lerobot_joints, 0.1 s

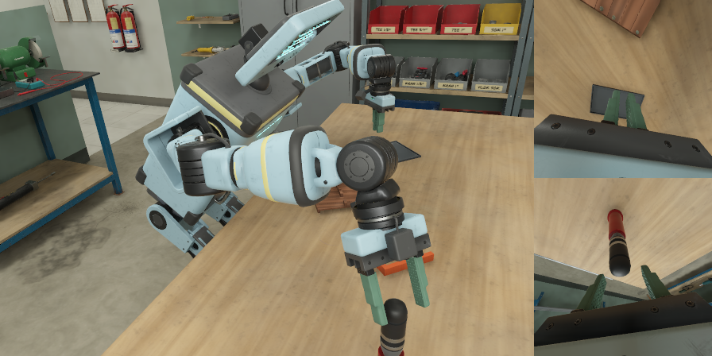R joints 153 49 -110 50 -93 81 -142, 673 -580 215, 33 -28 -90, 64 77 0, 62. L joints 151 70 -104 123 103 -94 -82, 429 329 107, 0 0 -100, -71 70 0, 13. Torso joints 259. Base. Camera 734 -1055 674, -42 78 -47, 90 44 -7
{"right_j1.pos": 153.0, "right_j2.pos": 49.3, "right_j3.pos": -110.3, "right_j4.pos": 50.0, "right_j5.pos": -93.2, "right_j6.pos": 81.3, "right_j7.pos": -141.6, "right_grip.pos": 57, "left_j1.pos": 151.0, "left_j2.pos": 70.1, "left_j3.pos": -103.6, "left_j4.pos": 123.2, "left_j5.pos": 102.6, "left_j6.pos": -93.5, "left_j7.pos": -82.3, "left_grip.pos": 12, "t1.pos": 259.1, "forward.pos": 0.0, "left.pos": 0.0, "turn_left.pos": 0.0}

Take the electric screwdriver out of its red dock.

{"right_j1.pos": 151.0, "right_j2.pos": 51.3, "right_j3.pos": -110.5, "right_j4.pos": 53.4, "right_j5.pos": -94.0, "right_j6.pos": 79.0, "right_j7.pos": -139.4, "right_grip.pos": 57, "left_j1.pos": 151.0, "left_j2.pos": 70.1, "left_j3.pos": -103.6, "left_j4.pos": 123.2, "left_j5.pos": 102.6, "left_j6.pos": -93.5, "left_j7.pos": -82.3, "left_grip.pos": 12, "t1.pos": 259.1, "forward.pos": 0.0, "left.pos": 0.2, "turn_left.pos": 0.0}
